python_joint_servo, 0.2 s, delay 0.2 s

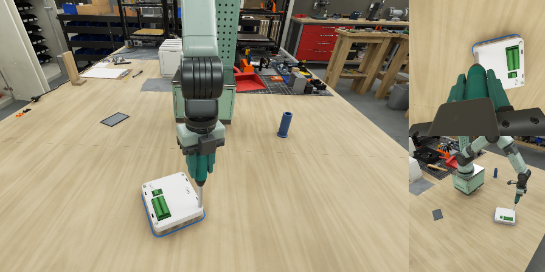R joints -1 43 5 97 -5 41 -17, 512 9 180, 0 0 -100, 42 -91 -1, 34. Camera 887 24 534, -82 -2 -57, -4 100 2
arm.servo_j([-0.018, 0.742, 0.079, 1.691, -0.079, 0.711, -0.297])
arm.gripper.move(0.034)

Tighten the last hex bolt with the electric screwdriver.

arm.servo_j([-0.016, 0.713, 0.081, 1.693, -0.077, 0.739, -0.298])
arm.gripper.move(0.000)
